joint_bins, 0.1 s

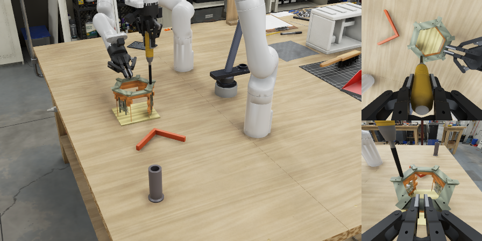R joints -41 65 -58 119 -38 25 131, 427 -74 148, -3 91 -41, 100 3 0, 8. L joints 48 18 2 86 1 77 -64, 362 20 306, 2 2 -100, 29 -96 -2, 30. Camera 864 1395 827, -36 -78 -51, -91 42 0

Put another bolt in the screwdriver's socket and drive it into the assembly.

128 128 128 128 128 128 128 27 128 128 128 126 128 130 128 0
